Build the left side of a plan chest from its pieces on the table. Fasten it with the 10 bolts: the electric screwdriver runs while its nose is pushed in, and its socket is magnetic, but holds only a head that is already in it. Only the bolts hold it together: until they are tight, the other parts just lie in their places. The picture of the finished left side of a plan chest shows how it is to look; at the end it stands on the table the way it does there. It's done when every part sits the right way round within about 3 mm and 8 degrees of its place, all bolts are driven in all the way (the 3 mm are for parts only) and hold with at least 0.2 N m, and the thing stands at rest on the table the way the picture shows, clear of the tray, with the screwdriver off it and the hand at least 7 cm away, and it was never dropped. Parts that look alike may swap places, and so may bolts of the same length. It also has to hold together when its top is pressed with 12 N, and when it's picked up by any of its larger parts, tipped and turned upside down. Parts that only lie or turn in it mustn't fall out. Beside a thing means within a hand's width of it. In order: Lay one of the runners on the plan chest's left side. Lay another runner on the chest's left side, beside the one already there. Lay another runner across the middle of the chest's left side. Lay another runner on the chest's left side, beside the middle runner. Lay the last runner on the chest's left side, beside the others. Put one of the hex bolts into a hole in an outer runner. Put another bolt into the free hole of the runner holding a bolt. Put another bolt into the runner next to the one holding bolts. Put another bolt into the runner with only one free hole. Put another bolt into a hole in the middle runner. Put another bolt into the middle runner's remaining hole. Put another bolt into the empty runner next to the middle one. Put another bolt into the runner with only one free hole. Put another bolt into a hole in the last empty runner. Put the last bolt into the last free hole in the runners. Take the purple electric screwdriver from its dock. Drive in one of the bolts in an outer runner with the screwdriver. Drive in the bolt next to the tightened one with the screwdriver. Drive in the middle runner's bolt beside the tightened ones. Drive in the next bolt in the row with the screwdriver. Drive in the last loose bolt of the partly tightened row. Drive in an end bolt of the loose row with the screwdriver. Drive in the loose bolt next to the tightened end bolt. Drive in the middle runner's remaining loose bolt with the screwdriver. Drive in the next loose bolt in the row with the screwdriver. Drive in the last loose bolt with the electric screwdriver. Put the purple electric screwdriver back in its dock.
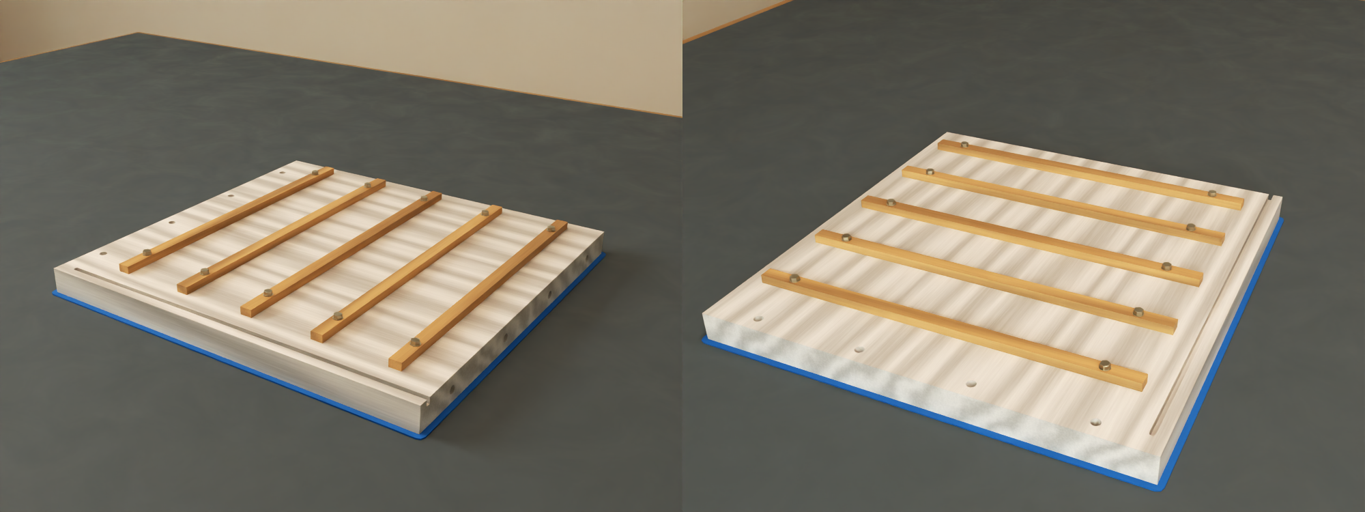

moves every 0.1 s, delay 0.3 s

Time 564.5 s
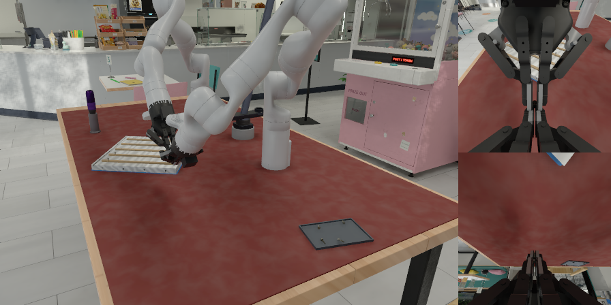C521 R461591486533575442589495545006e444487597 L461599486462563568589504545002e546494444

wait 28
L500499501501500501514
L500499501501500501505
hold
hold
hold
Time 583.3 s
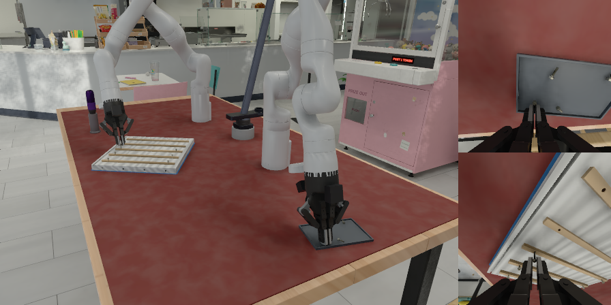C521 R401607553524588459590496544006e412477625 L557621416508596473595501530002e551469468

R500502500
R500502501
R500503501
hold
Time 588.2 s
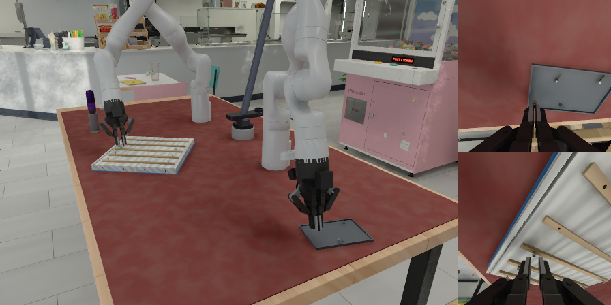C521 R403606551524588459590496544012e415476623 L547613423506597476595502531002e553463477

R534484463496500498500 L458494532516498508500
R535483463496500498500 L458496532516498508500
R536484465496500498500 L458497532516498508500
R535485466495500498500 L457497532516499508500
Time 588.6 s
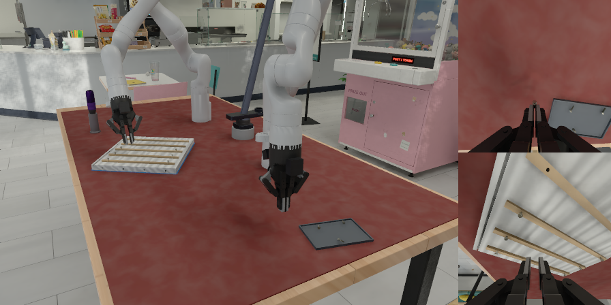C521 R415600538526585455590496544012e422474620 L529609438497600496594504533002e558463478

R535485465495500497500 L456496532516499508500
R535486465495500497500 L456495532516498508500
R537488466496500497500 L456495533516498507500
R537490467496500498500 L457495533516499507500
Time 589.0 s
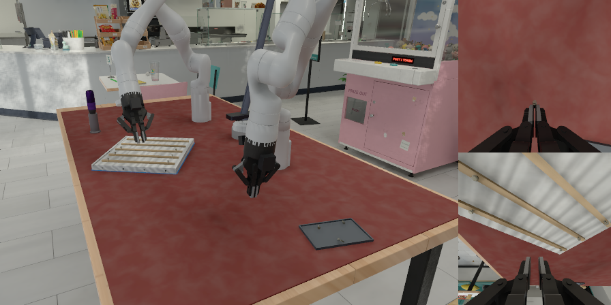C521 R429593525528582450590496544012e427474617 L514607450488598515593506536002e560466474

R535492466495500498500 L459495532516499507500
R531495469496500498500 L460494530516498507500
R526499473 L458493530516498507500
R518501479 L456492530516499507500
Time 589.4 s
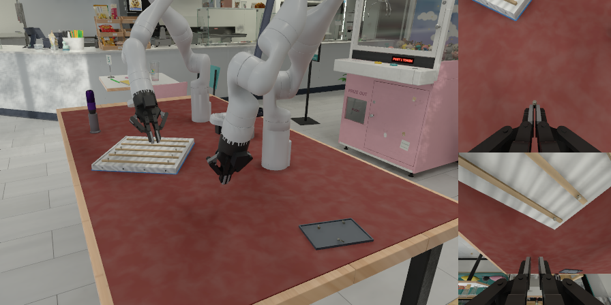C521 R446588509532577445589495545012e435476611 L493604466477590538591507540002e559475463

R508504487 L455493529516499507500
R502504494499501500500 L456494529515499507500
R500502498 L458495531514498506500
L462495531511498505500
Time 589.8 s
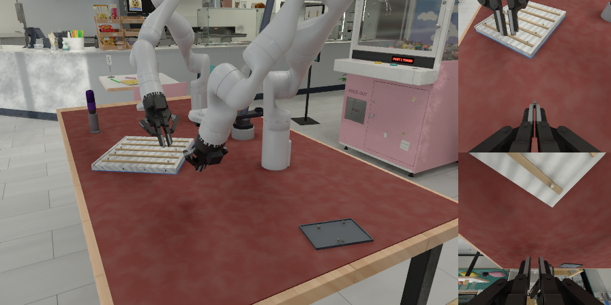C521 R454588500533576444589495545012e439479606 L477600478469578555590506543002e556482454

L467498527507499503500
L475501522
L486503514
L495503507
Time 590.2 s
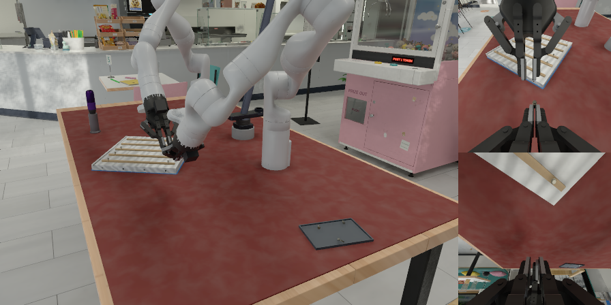C521 R454589499532576443590495544012e439480605 L460598491463564567589504545002e549494444

L499502502
hold
hold
hold
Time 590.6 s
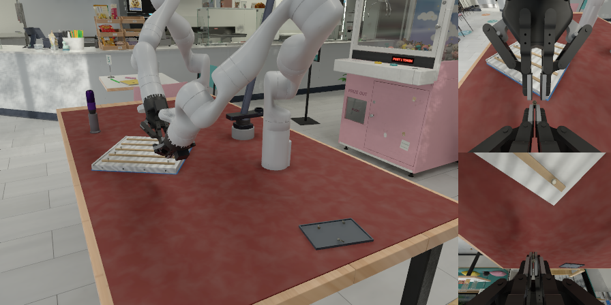C521 R454589499532576443590495544012e439480605 L454598497463563568589504545002e543496442

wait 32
R501500499
R501500497
R501499496
R500499496
R500500496
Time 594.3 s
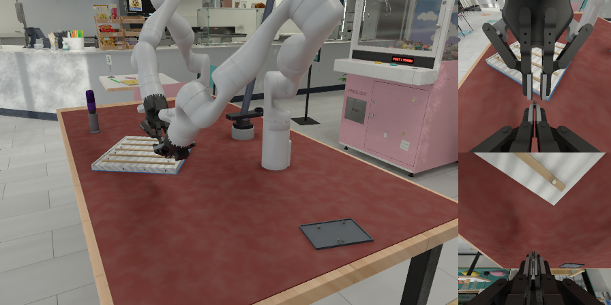C521 R454589499532575443590495544012e439480605 L454599497463563568589504545002e544496442

R501502496
R502503496
R502503497
R501503498
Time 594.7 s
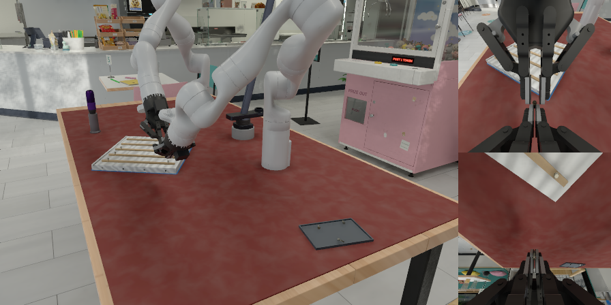C521 R454589497532576443590495544012e440481604 L454599497463563568589504545002e544496442

hold
R501501499
R501501499500500500488
hold
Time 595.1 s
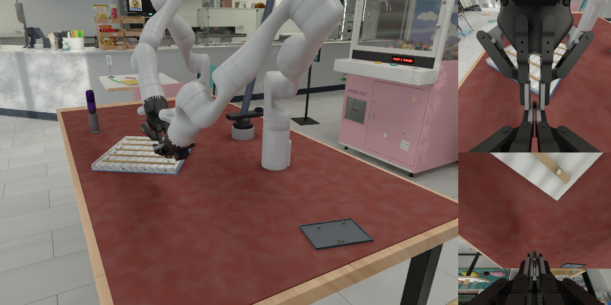C521 R455590496532576443590495544012e440482603 L454599496463563568589504545002e544496442

hold
hold
hold
hold
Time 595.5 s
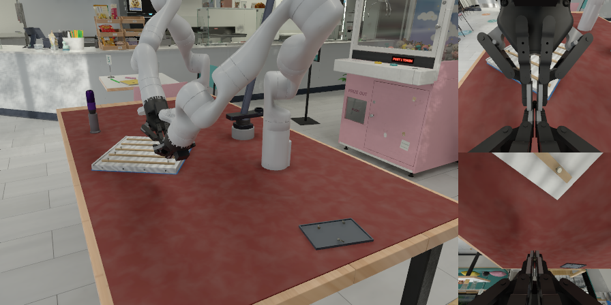C521 R455590496532576443590495544006e440482603 L454599496463563568589504545002e544496442

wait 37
L500500501500500500514
L500500501500500500505
hold
L500499501
hold
